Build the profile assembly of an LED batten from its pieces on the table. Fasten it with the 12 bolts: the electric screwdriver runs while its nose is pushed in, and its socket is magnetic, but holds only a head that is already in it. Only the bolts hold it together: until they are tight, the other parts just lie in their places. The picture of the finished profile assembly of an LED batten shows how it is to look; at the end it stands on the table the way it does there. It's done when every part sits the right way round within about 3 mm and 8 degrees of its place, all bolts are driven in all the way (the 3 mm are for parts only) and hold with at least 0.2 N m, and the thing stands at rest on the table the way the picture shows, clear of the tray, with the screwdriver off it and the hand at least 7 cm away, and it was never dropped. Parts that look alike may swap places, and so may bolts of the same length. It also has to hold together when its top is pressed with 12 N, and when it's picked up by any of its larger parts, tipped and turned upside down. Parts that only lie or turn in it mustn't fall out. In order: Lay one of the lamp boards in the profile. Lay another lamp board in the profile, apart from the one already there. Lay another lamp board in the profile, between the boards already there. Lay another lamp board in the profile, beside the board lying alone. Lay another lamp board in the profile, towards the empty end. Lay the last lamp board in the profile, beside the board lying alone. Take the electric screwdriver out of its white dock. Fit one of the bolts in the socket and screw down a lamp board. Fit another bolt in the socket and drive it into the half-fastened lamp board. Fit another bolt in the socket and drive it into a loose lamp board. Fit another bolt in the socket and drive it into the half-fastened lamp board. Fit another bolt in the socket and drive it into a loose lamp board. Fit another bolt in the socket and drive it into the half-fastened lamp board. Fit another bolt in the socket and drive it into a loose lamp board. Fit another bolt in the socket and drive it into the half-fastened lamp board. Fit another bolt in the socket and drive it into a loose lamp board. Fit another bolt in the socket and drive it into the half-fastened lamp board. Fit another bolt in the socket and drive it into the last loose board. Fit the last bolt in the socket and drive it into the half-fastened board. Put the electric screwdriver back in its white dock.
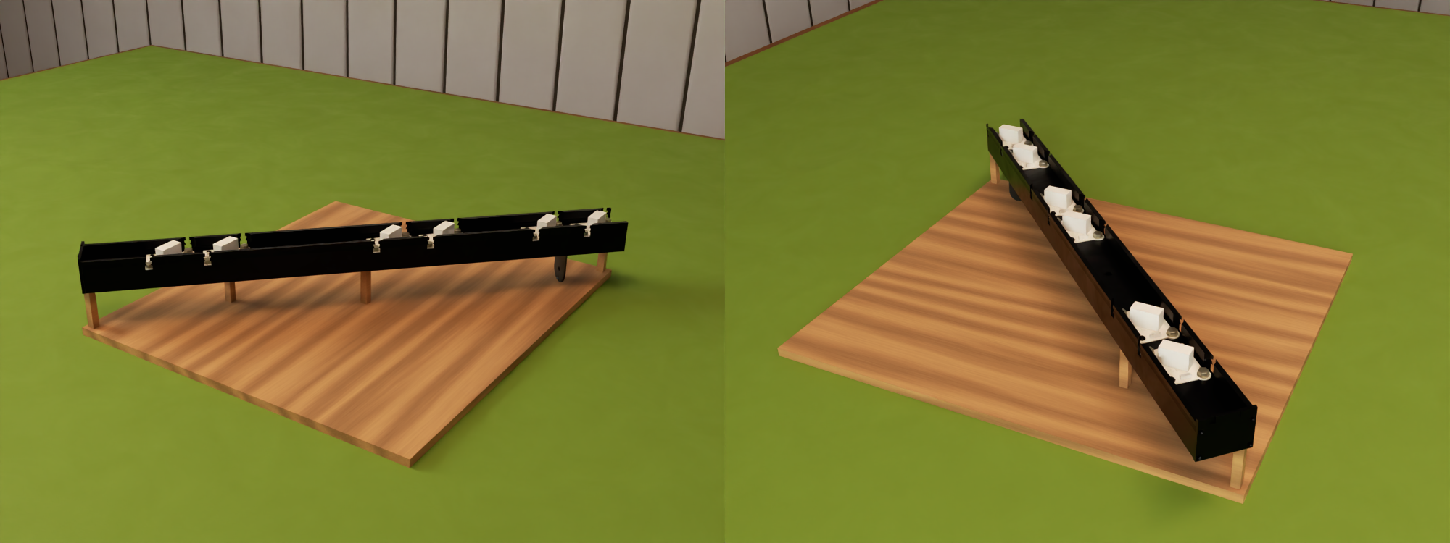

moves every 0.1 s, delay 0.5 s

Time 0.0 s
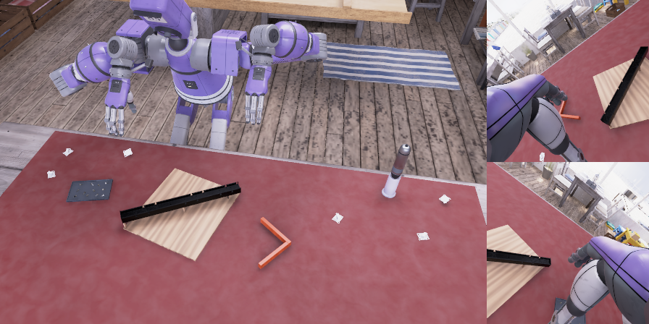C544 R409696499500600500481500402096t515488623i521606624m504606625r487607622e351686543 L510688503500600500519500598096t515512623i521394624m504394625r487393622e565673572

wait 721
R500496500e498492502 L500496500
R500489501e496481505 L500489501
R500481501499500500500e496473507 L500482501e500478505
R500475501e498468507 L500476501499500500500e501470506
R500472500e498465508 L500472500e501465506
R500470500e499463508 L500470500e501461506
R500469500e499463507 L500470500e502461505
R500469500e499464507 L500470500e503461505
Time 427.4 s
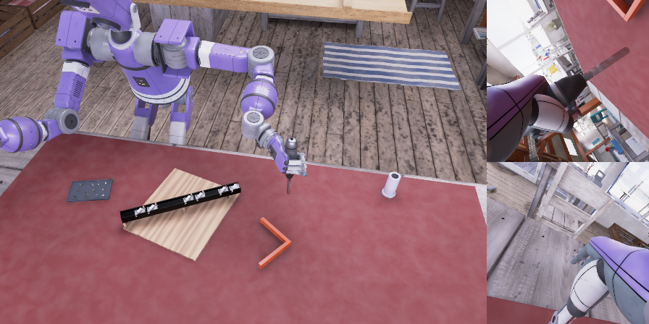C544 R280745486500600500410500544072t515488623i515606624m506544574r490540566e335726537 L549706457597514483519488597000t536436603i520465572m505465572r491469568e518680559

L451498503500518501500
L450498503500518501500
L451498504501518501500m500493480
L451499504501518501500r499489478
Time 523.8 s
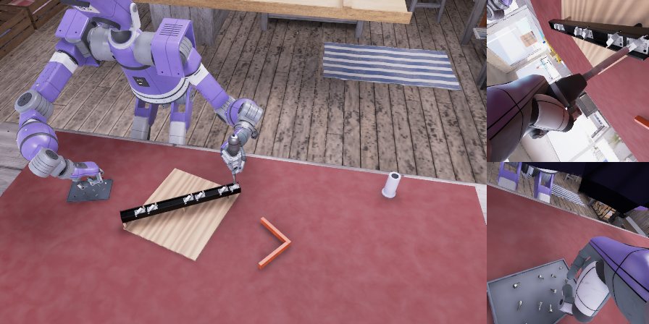C544 R368758486501600502576498565003t518534607i518560608m507544574r490540566e319706531 L499720466533519408594483530000t537435602i520465572m505466571r491470567e487743575

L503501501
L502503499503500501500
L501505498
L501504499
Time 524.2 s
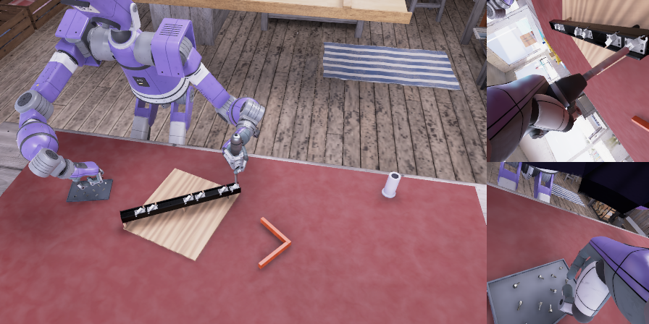C544 R368758486501600502576498565003t518534607i518560608m507544574r490540566e319706531 L501721466533522408594483530000t537435602i520465572m505466571r491470567e489742574

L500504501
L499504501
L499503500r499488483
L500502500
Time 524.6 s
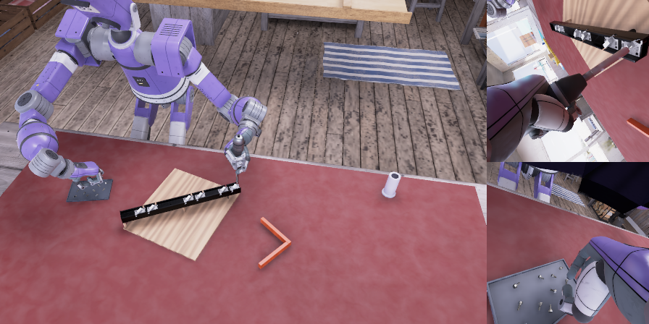C544 R368758486501600502576498565003t518534607i518560608m507544574r490540566e319706531 L503722467533527409594484529000t537435602i520465572m505466571r491470567e490741574

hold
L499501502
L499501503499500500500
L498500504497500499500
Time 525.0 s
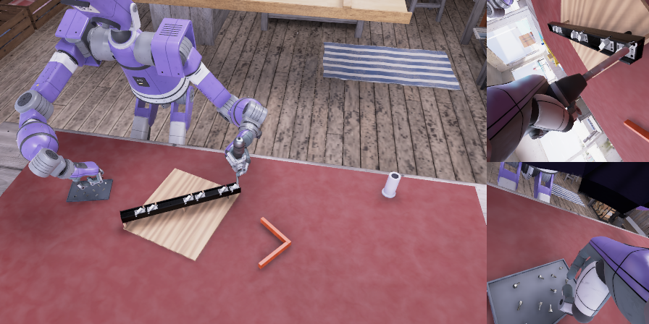C544 R368758486501600502576498565003t518534607i518560608m507544574r490540566e319706531 L503724466533527409594484529000t537435602i520465572m505466571r491470567e489741575

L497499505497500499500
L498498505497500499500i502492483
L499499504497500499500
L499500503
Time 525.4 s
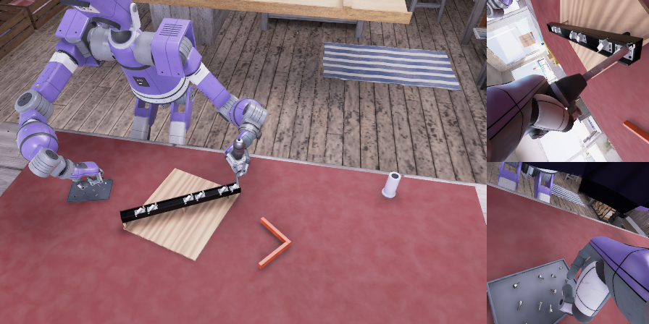C544 R368758486501600502576498565003t518534607i518560608m507544574r490540566e319706531 L503725467533527409594484529000t537435602i520465572m505466571r491470567e489741575

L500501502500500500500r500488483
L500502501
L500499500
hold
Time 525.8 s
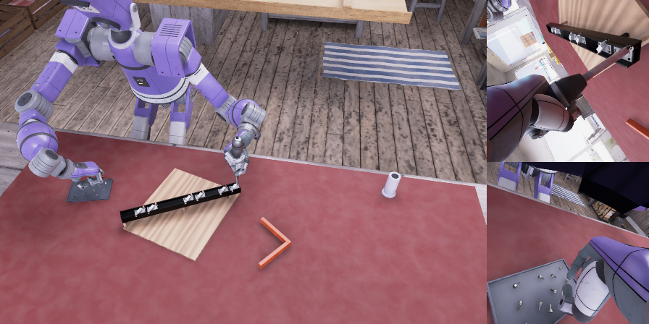C544 R368758486501600502576498565003t518534607i518560608m507544574r490540566e319706531 L502725468533521408594484530000t537435602i520465572m505466571r491470567e486743577

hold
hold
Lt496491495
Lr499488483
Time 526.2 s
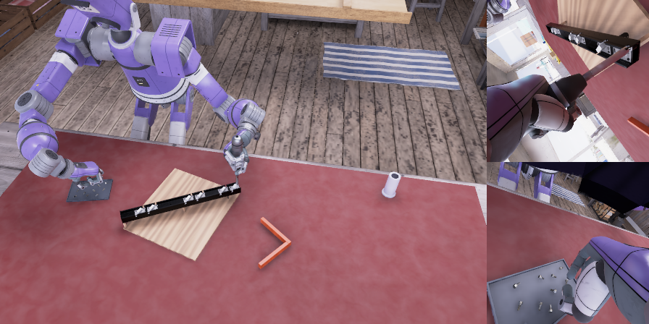C544 R368758486501600502576498565003t518534607i518560608m507544574r490540566e319706531 L502725469533519408594484530000t537435602i520465572m505466571r491470567e485744578

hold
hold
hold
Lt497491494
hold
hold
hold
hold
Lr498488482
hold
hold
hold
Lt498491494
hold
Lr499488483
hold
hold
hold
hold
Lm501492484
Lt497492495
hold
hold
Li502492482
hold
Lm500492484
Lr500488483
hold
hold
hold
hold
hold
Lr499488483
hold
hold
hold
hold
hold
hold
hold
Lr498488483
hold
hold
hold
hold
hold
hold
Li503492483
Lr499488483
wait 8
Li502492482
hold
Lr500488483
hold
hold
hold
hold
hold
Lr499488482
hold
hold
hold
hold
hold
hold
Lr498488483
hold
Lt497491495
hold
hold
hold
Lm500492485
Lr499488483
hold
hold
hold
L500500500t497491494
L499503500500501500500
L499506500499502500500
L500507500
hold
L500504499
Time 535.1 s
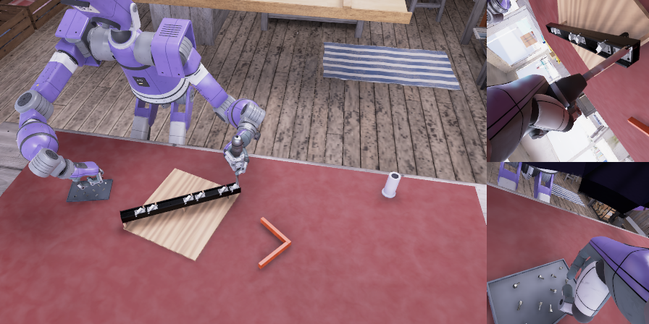C544 R368758486501600502576498565003t518534607i518560608m507544574r490540566e319706531 L502725469533519408594483530000t537435602i520465572m505466571r491470567e485744578

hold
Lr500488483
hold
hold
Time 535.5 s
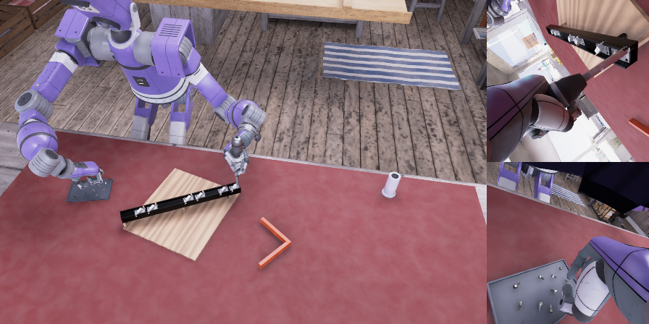C544 R367758487501600502576498565003t518534607i518560608m507544574r490540566e319706531 L501725469532518407594484529000t537435602i520465572m505466571r491470567e485744579

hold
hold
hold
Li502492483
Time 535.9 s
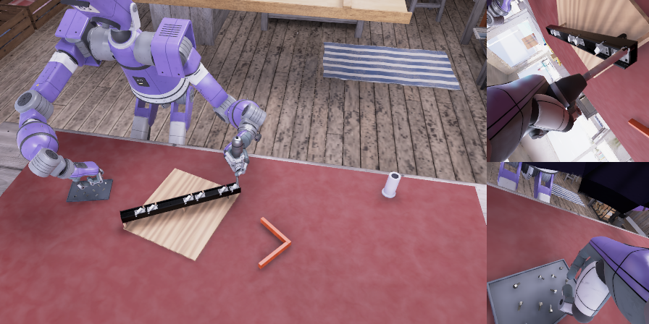C544 R367758487501600502576498565003t518534607i518560608m507544574r490540566e319706531 L502726469532519407594483529000t537435602i520465572m505466571r491470567e486744578

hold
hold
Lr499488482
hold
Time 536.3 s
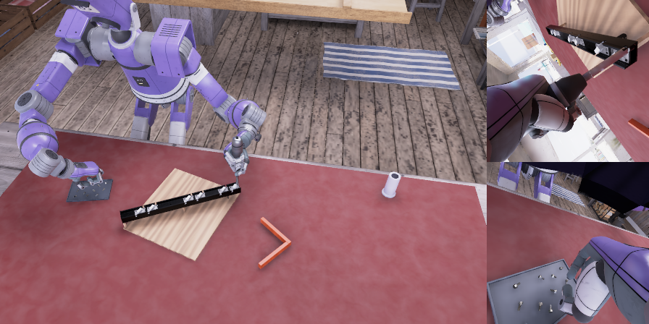C544 R368758486501600502576498565003t518534607i518560608m507544574r490540566e319706531 L502726469532519407594483529000t537435602i520465572m505466571r491470567e486744578

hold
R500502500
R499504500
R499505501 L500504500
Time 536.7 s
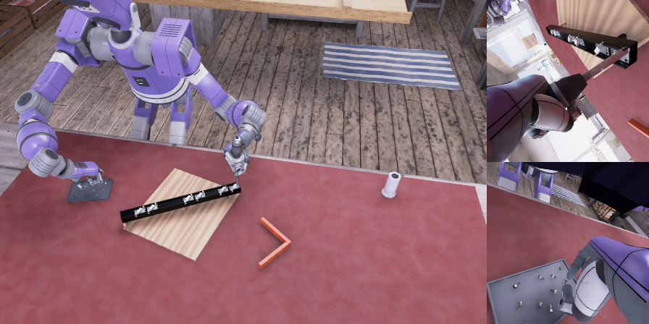C544 R368758486501600502576498565003t518534607i518560608m507544574r490540566e319706531 L502726469532519407594483529000t537435602i520465572m505466571r491470567e486744578

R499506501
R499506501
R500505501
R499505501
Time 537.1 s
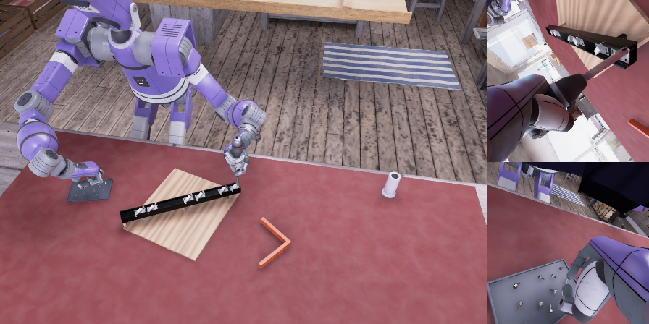C544 R367759487501600502576498565003t518534607i518560608m507544574r490540566e319706531 L502726469532519407594483529000t537435602i520465572m505466571r491470567e485744579

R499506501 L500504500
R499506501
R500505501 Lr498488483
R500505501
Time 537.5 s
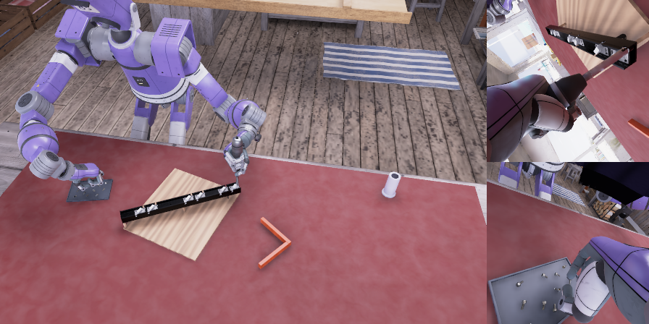C544 R367761487501600502576498565003t518534607i518560608m507544574r490540566e319707532 L502726469532519407594483529000t537435602i520465572m505466571r491470567e485744579

R499506501
R499506500 L500504499
R500506500 Lr499488483
R500506500 Lm501492484
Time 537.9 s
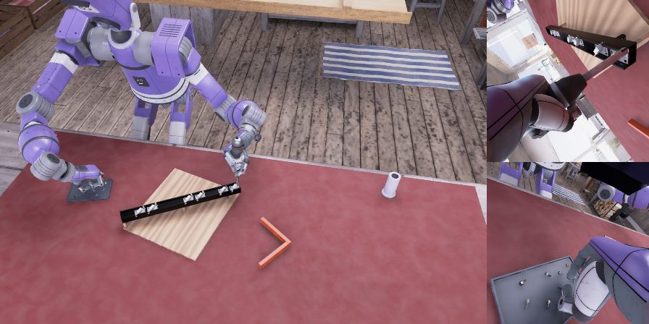C544 R367763488501600502576498565003t518534607i518560608m507544574r490540566e319709532 L502726469532519407594483529000t537435602i520465572m505466571r491470567e485744579

R500505500
R500504500
R500503500
R500502500
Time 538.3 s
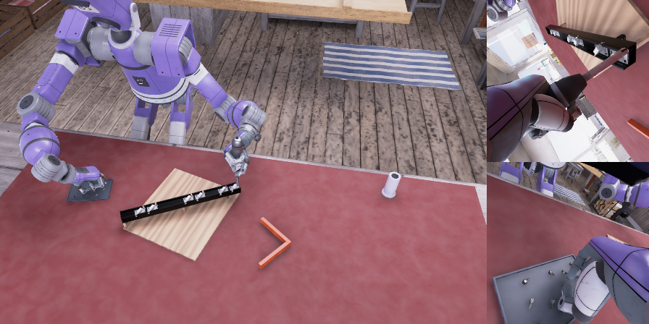C544 R366766488501600502576498565003t518534607i518560608m507544574r490540566e319710533 L502726469532519407594484529000t537435602i520465572m505466571r491470567e485744579

R500502500
R500502500
R500502499 Lr500488483
R500503499
